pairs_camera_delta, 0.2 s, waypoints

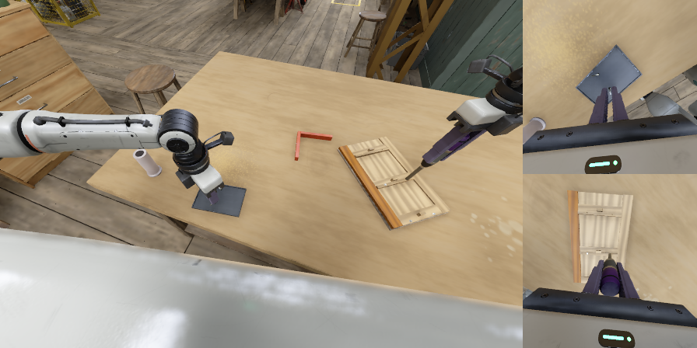R 467 -48 501, -1 54 84, 98 -15 11, 29. L -144 68 547, 0 55 84, 68 61 -40, 10. Base. Camera 535, 0 -55 -84

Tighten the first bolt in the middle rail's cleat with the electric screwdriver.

R: position x=+1 y=+4 z=+7 rotation rx=+0.1 ry=+0.2 rz=+0.0 grip=-29 | L: position x=+1 y=-1 z=+1 rotation rx=-0.1 ry=-0.1 rz=+0.0 | base forward=+0 left=+0 turn_left=+0.0
